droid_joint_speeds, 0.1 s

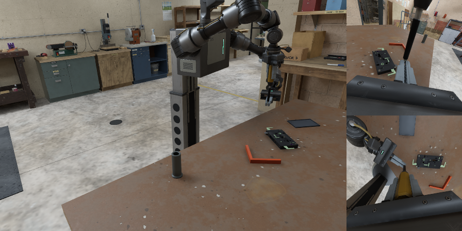R joints 118 0 -106 100 -68 23 131, 466 10 306, 1 3 -100, 87 -50 0, 28. L joints 61 41 -105 108 7 8 -125, 463 20 142, 17 -96 -23, -98 -17 -1, 3. Torso joints 752. Base. Camera 857 -1283 624, -60 70 -39, 77 63 -5

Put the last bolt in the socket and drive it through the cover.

[0.00, 0.00, 0.00, 0.00, 0.00, 0.00, 0.00, 1.00, 0.02, 0.01, 0.01, 0.03, -0.01, -0.01, 0.01, 1.00, 0.000, 0.000, 0.000, 0.00]
